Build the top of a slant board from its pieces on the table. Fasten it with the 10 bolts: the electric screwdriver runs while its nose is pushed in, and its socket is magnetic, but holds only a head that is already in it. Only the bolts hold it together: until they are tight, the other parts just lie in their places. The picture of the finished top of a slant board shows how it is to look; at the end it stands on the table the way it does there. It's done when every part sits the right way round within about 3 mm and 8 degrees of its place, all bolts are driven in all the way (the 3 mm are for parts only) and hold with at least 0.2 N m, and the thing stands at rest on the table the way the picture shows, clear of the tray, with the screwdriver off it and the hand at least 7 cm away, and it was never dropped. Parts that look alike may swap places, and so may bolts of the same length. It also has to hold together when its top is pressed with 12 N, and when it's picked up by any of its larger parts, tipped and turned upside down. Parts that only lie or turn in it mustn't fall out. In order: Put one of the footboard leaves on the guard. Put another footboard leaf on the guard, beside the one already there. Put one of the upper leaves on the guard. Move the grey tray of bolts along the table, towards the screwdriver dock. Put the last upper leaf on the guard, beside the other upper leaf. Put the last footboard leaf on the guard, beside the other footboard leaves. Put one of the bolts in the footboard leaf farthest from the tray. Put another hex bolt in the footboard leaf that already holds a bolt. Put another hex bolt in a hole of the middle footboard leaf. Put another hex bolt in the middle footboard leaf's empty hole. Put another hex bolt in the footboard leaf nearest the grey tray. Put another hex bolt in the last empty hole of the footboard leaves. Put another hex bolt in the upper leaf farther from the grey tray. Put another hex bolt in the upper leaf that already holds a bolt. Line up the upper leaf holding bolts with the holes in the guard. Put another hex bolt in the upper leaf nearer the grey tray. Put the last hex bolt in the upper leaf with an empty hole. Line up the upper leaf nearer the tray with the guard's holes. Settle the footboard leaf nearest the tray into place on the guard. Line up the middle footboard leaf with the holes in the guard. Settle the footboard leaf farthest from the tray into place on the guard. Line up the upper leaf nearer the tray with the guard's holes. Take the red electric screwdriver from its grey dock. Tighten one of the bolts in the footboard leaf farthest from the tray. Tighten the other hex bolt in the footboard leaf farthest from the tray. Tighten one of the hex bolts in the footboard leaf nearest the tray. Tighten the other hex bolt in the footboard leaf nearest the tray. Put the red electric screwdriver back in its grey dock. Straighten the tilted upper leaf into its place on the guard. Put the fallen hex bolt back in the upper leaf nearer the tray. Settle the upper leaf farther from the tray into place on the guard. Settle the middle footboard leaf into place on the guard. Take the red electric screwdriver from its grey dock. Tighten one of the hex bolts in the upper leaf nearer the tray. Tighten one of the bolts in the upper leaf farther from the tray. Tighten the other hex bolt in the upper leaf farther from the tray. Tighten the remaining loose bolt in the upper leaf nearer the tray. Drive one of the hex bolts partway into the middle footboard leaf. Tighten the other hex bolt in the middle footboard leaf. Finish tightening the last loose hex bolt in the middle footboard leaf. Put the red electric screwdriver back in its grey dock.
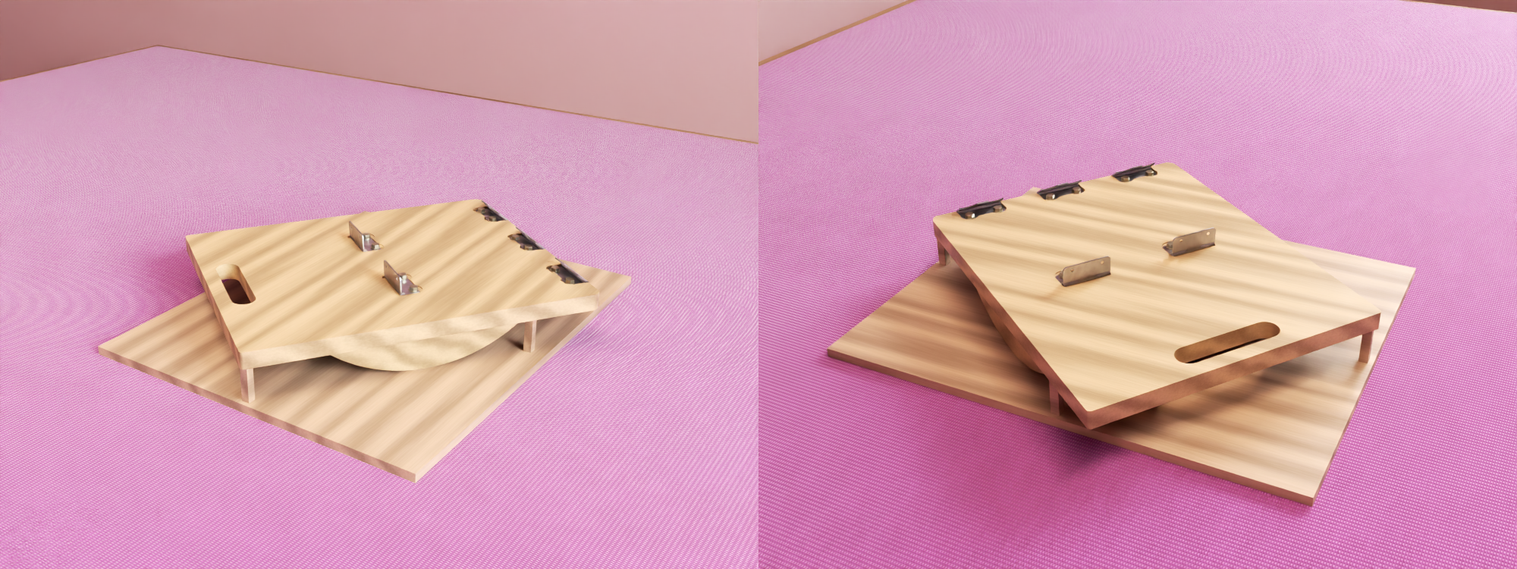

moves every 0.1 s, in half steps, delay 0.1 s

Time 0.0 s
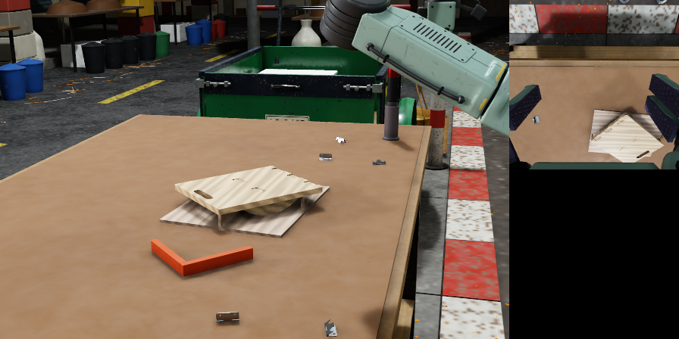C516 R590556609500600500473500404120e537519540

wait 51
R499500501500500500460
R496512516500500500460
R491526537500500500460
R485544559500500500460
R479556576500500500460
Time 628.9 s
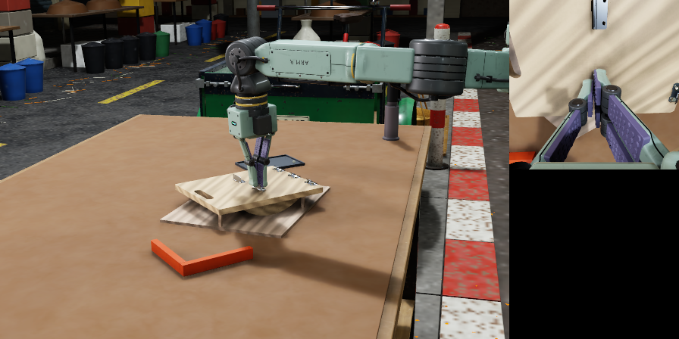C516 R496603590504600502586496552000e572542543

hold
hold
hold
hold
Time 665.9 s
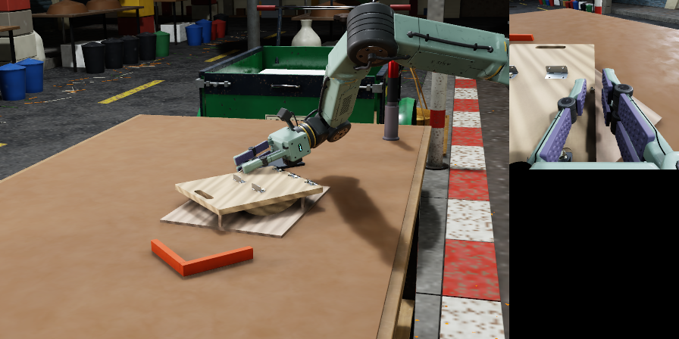C516 R491607627417526450449500586019e552533588

hold
hold
hold
hold
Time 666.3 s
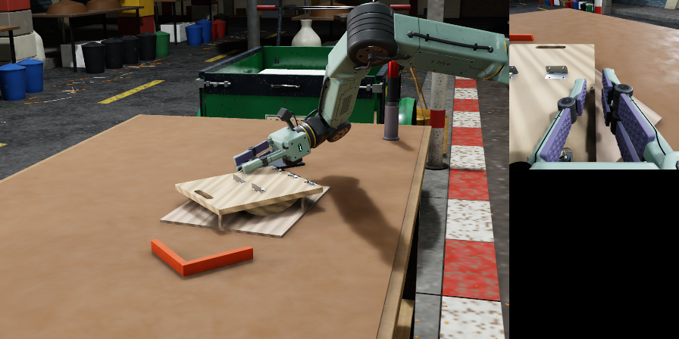C516 R491607627417526450449500586019e552533588

hold
hold
hold
hold
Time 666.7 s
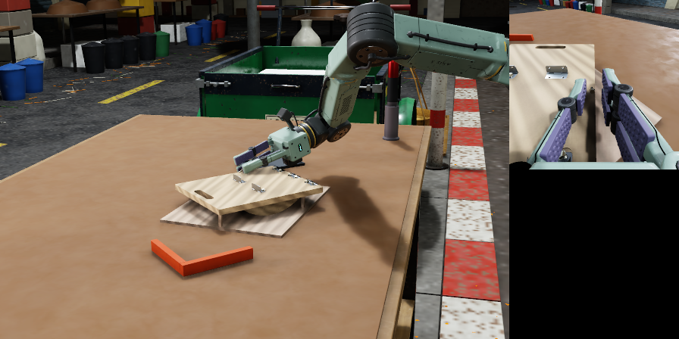C516 R491607627417526450449500586019e552533588

hold
hold
hold
hold
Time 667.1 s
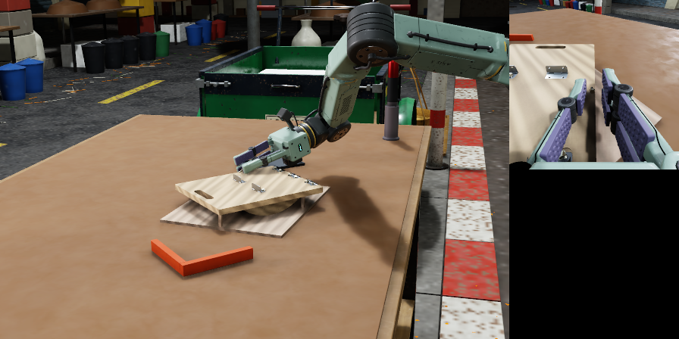C516 R491607627417526450449500586019e552533588

hold
hold
hold
hold
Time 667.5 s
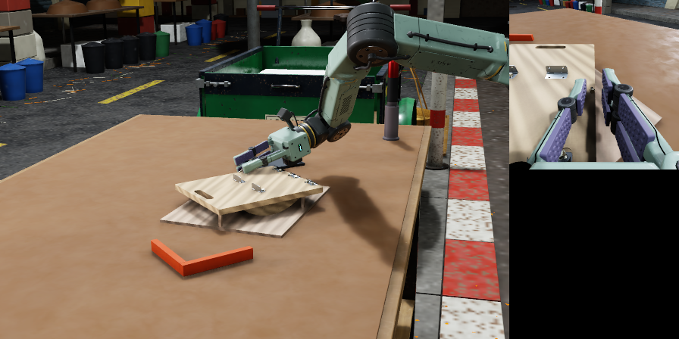C516 R491607627417526450449500586019e552533588

R500500497
hold
R501498499
hold
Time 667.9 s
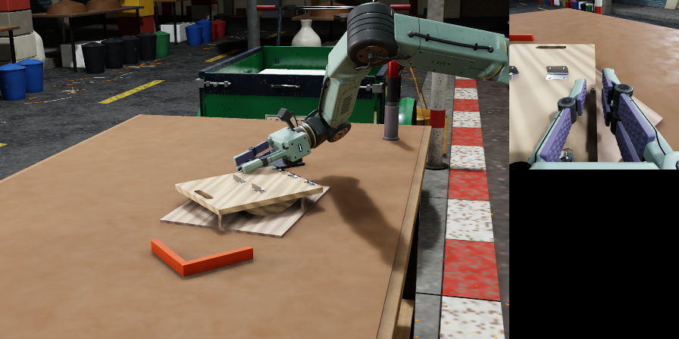C516 R491607626417526450449500586019e552533588

hold
hold
hold
hold
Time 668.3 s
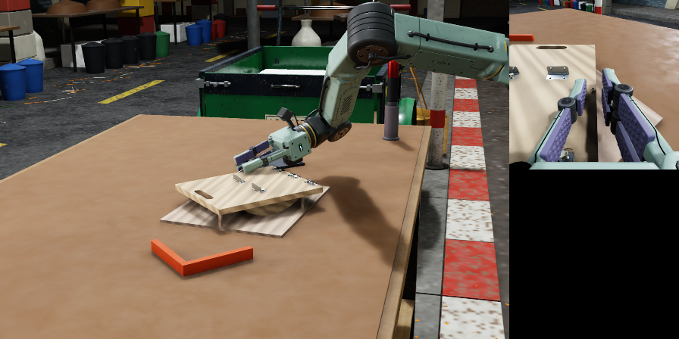C516 R491606626417526450449500586019e552533588

hold
hold
hold
hold
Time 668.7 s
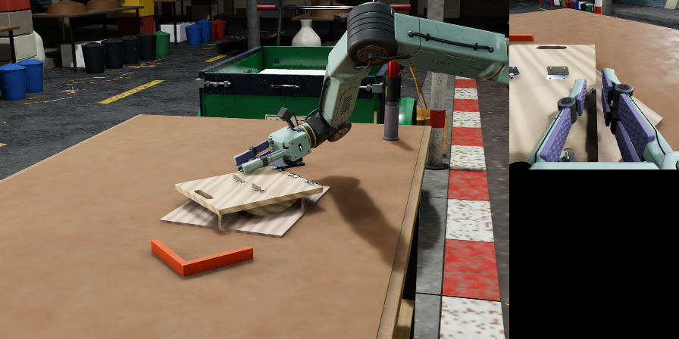C516 R491606626417526450449500586019e552533588

hold
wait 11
R500500500500500500481
hold
hold
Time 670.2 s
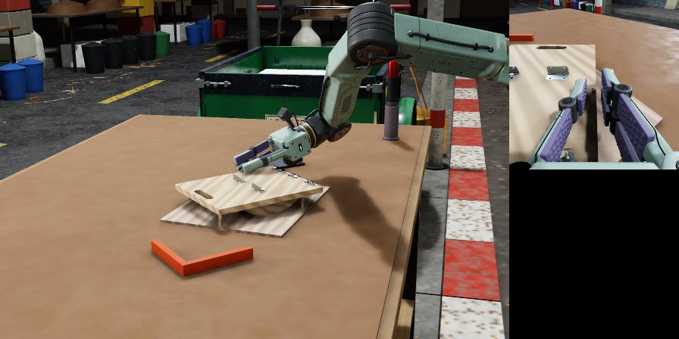C516 R491606626417526450449500586014e552533588

hold
hold
hold
hold
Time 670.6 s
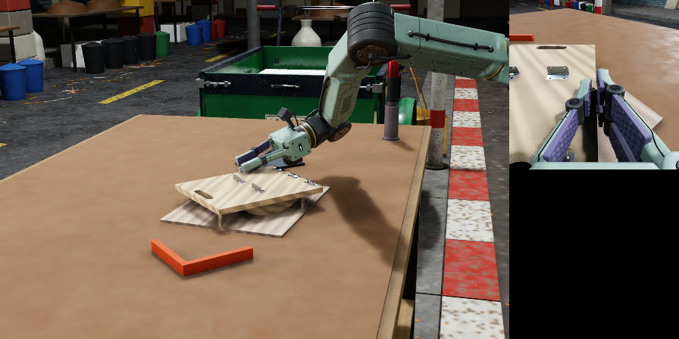C516 R491606626417526450449500586006e552533588

hold
hold
hold
hold
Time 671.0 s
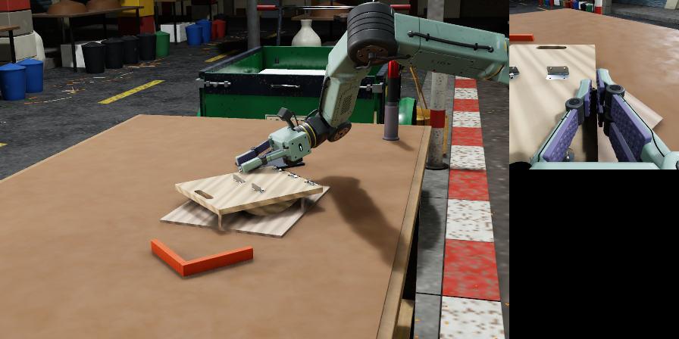C516 R491606626417526450449500586006e552533588

hold
hold
hold
hold
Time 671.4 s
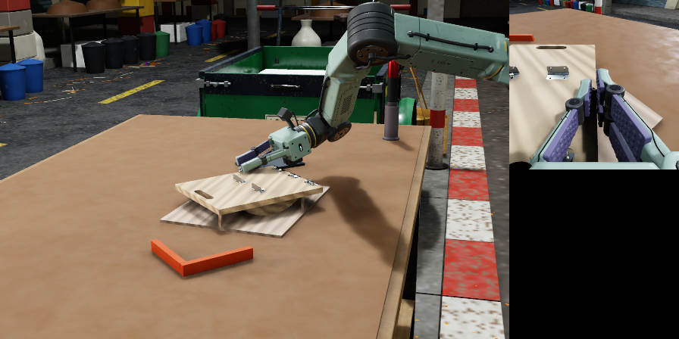C516 R491606626417526450449500586006e552533588

hold
hold
hold
hold
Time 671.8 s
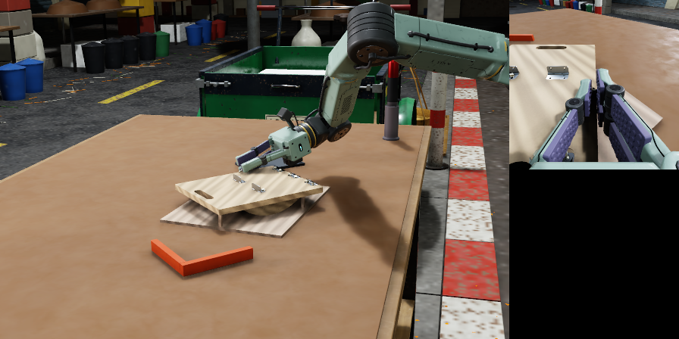C516 R491606626417526450449500586006e552533588

hold
hold
hold
hold
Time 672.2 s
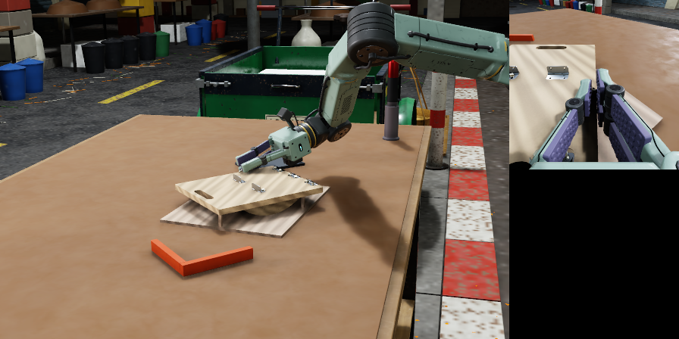C516 R491606626417526450449500586006e552533588

hold
R500496500501500499500
R499484501504500493500
R497472500512500480500
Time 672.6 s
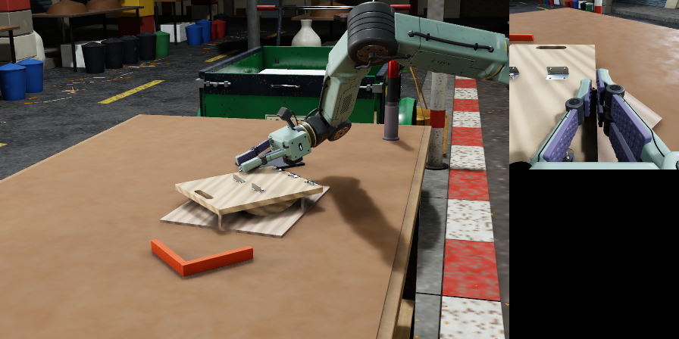C516 R491606626417527451449500586006e552532588

R494462497523498461500
R493460493533504442500e537480394
R490466490536518431500e544514368
R487474484536532428500
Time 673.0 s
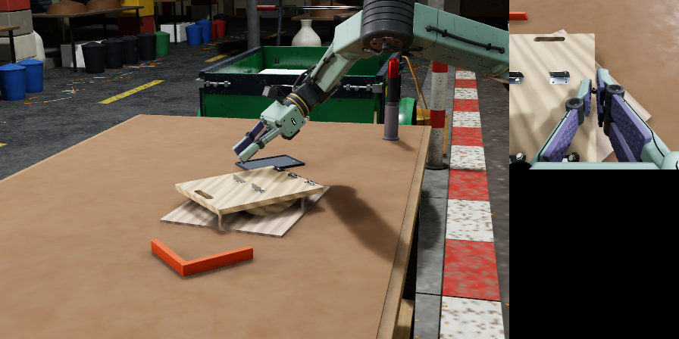C516 R490598626431560459450501587006e557526576

R486484486531542428500e538520416
R485490487526550430500
R486498489518556432500
R489502489509562441500
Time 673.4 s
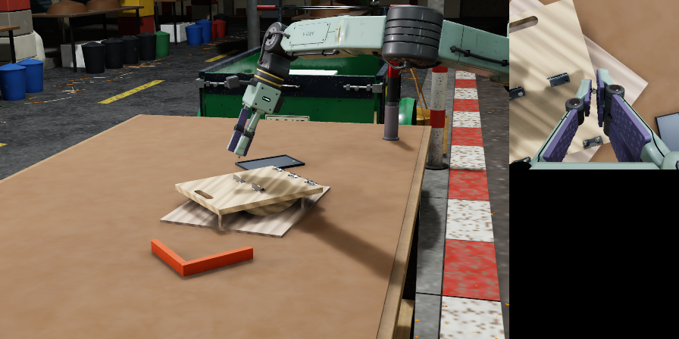C516 R487595622464593491480501598006e564530557

R493502490502574453500
R496504490496582470500
R499504487495586486500
R502502484496588493500
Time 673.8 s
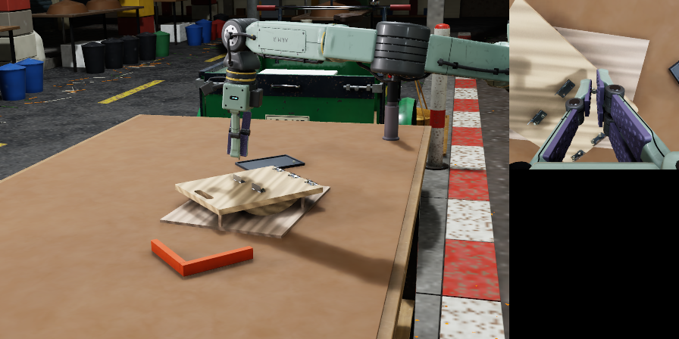C516 R486596620493600502535500594006e560537561

R502502484497588497500
R502502484497588497500
R503504483496588499500
R504504484496590499500
